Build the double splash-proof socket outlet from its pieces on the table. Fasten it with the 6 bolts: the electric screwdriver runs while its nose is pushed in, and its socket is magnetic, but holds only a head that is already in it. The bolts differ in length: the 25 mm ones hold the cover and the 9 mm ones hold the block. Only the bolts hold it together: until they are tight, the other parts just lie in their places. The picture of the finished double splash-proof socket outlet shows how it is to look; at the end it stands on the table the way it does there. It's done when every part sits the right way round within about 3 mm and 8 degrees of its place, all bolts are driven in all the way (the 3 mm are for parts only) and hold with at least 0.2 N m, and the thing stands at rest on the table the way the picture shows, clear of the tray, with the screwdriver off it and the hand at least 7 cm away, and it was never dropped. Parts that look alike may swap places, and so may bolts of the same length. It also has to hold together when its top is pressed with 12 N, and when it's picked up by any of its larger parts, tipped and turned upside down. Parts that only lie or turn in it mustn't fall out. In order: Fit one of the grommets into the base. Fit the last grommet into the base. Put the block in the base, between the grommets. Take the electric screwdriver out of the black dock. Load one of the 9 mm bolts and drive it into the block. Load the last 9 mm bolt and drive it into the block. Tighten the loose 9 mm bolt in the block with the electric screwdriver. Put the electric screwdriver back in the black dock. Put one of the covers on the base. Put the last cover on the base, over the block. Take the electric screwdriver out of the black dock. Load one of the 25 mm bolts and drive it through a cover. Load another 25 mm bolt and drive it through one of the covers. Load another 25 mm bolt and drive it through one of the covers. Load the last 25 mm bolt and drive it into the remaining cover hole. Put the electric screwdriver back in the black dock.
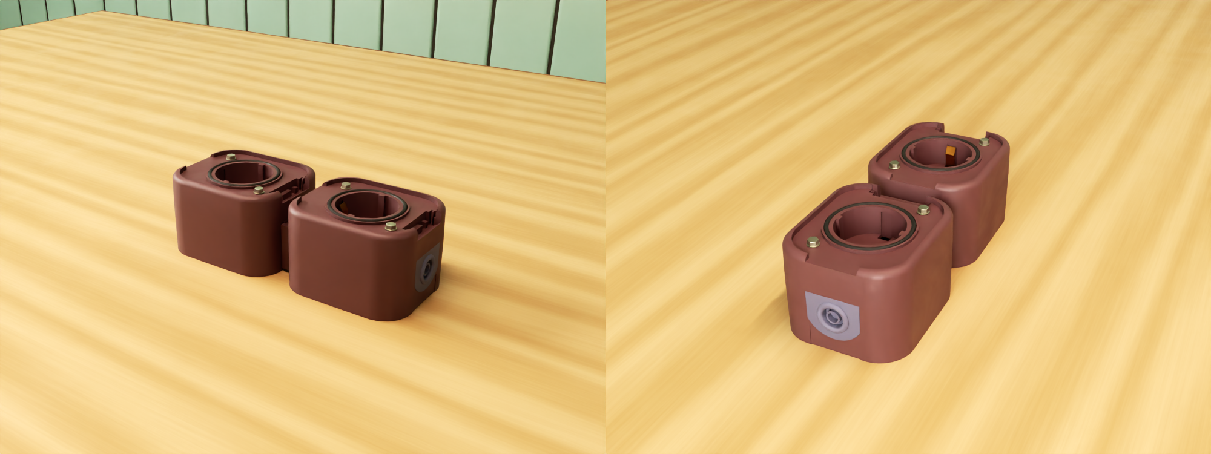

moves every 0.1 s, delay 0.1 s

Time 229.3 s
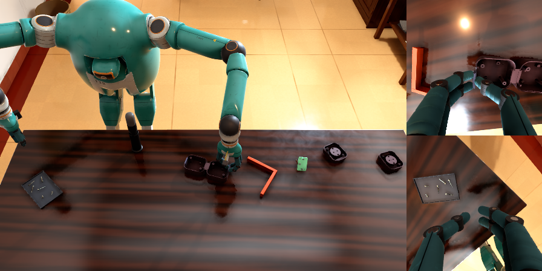C550 R326754458500600500432501573014t500484645i512515646m488515647e274683511 L525774444505600498405506530000t500509645i512492646m488492647e527695517

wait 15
L500501500
L499504500499500499500
L499507501498501498500
L499508501497501498500
L499508500497501498500
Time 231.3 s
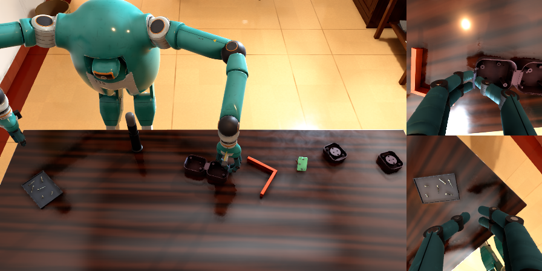C550 R326754458500600500432501573014t500484645i512515646m488515647e274683511 L525775444507600496405508530000t500509645i512492646m488492647e527696517

hold
hold
hold
hold
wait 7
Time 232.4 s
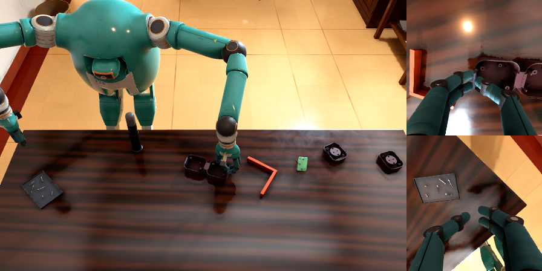C550 R326754458500600500432501573014t500484645i512515646m488515647e274683511 L525777444509599494405510531000t500509645i512492646m488492647e528696518

hold
hold
Li500506498
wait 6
Lt500492497
hold
hold
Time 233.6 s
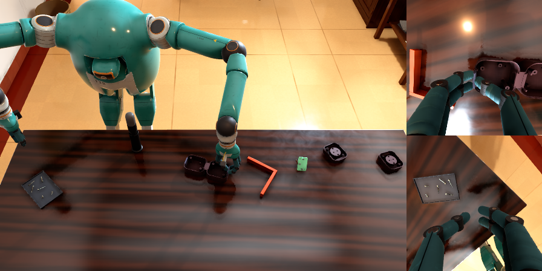C550 R326754458500600500432501573014t500484645i512515646m488515647e274683511 L524777444509599494405510531000t500509645i512492647m488492647e528696518

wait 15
Lm500505498
hold
hold
hold
hold
hold
Li500506497
hold
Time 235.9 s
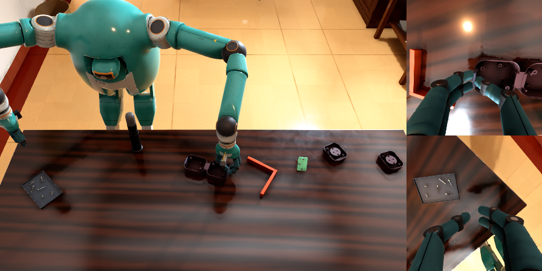C550 R326754458500600500432501573014t500484645i512515646m488515647e274683511 L524777444509599494405510531000t500509646i512492647m488492647e528696518

hold
hold
hold
Li500506498
hold
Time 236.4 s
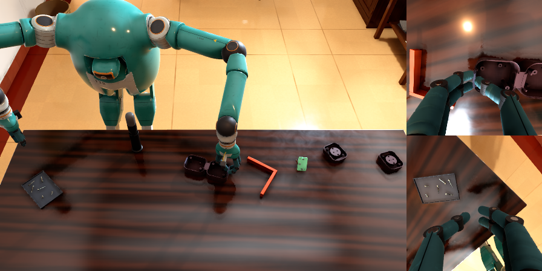C550 R326754458500600500432501573014t500484645i512515646m488515647e274683511 L524777444509599494405510531000t500509646i512492646m488492647e528696518

hold
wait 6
L501501501
hold
L500502500
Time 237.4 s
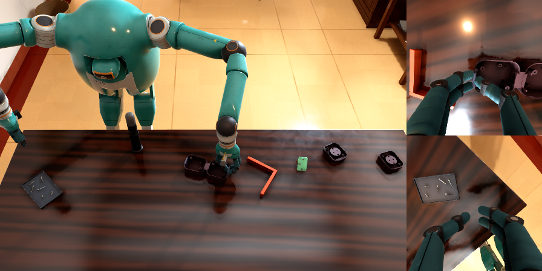C550 R326754458500600500432501573014t500484645i512515646m488515647e274683511 L525777444509599494405510531000t500509646i512491647m488492647e528696518

hold
L500501500
L501501500
hold
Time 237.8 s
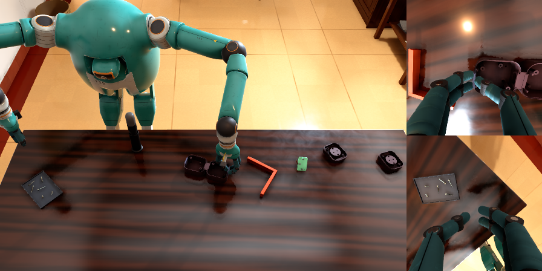C550 R326754458500600500432501573014t500484645i512515646m488515647e274683511 L525778444509599494405510531000t500509646i512491647m488492647e528696518

L500502501
hold
L500503500
hold
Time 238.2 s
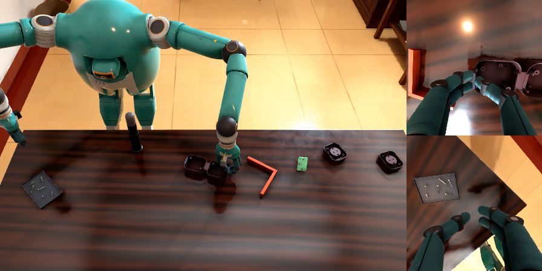C550 R326754458500600500432501573014t500484645i512515646m488515647e274683511 L525778444509599493405510531000t500508646i512491647m488492647e528696518

L500500500
hold
hold
hold
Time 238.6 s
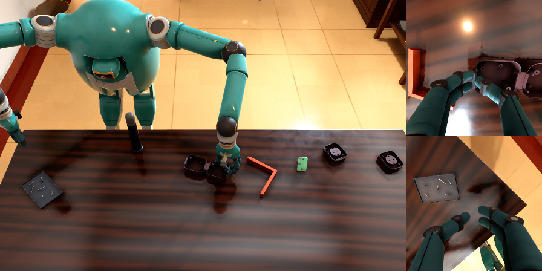C550 R326754458500600500432501573014t500484645i512515646m488515647e274683511 L525778444509599494405510531000t500508646i512491647m488492647e528696518

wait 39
Lt500492496
hold
hold
hold
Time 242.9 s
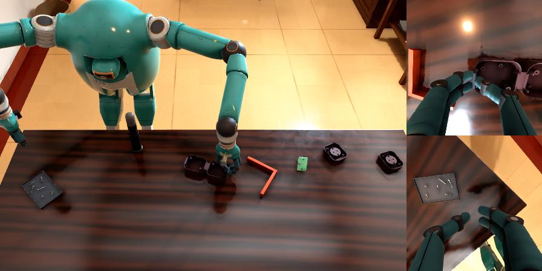C550 R326754458500600500432501573014t500484645i512515646m488515647e274683511 L525778444509599494405510531000t500508645i512491647m488492647e528696518

hold
hold
hold
hold
Li500507497
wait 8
L499500501
L499499501499500500500
L499498501
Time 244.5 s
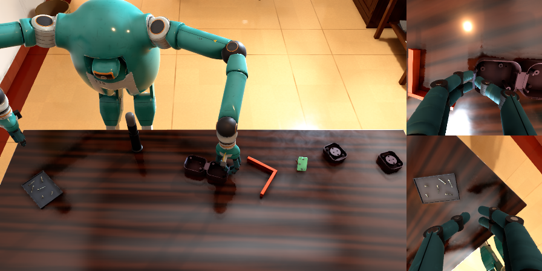C550 R326754458500600500432501573014t500484645i512515646m488515647e274683511 L525778444509599494405510531000t500508645i512492646m488492647e528696518

L500498501499500500500
L500499500
hold
hold
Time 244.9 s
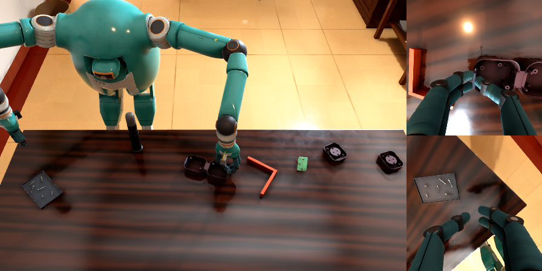C550 R326754458500600500432501573014t500484645i512515646m488515647e274683511 L524777444509599492405511531000t500508645i512492646m488492647e528696519

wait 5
L501501500
L501502500
L500502500
L499502500
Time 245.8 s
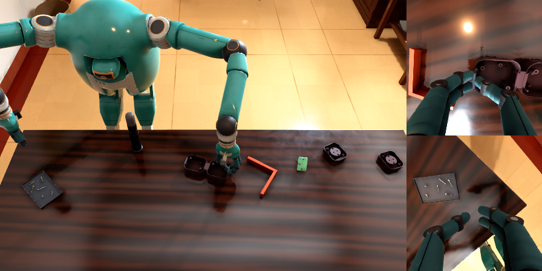C550 R326754458500600500432501573014t500484645i512515646m488515647e274683511 L525778444509599492405511531000t500508645i512492646m488492647e528696519

L500502500
L500502500
L500502500
L500503500
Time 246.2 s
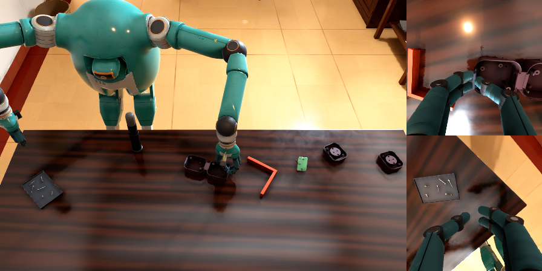C550 R326754458500600500432501573014t500484645i512515646m488515647e274683511 L525778444509599492405511531000t500508645i512492646m488492647e528696519

L500503500i500506498
L500500500
hold
hold
hold
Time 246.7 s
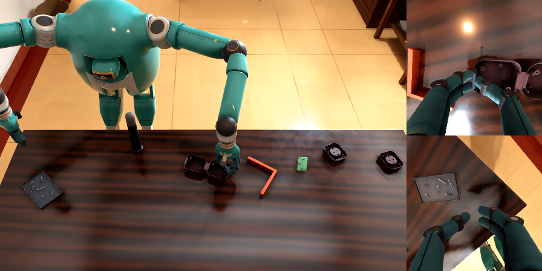C550 R326754458500600500432501573014t500484645i512515646m488515647e274683511 L525778444509599492405511531000t500508645i512492646m488492647e528696519

hold
hold
hold
hold
hold
hold
hold
hold
hold
hold
Lt500493497
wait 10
Lm500506498
hold
hold
hold
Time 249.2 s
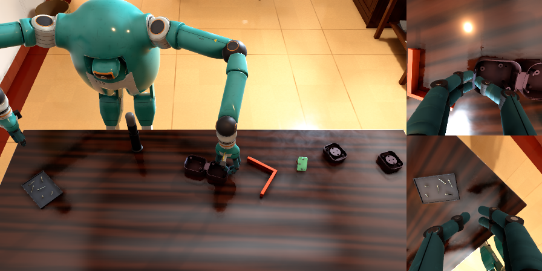C550 R326754458500600500432501573014t500484645i512515646m488515647e274683511 L524778444509599492405511531000t500508645i512492646m488492647e528696519

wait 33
L500499500
L500498500
L500497499502499500500
L500497499503499499500
L500498499502499499500
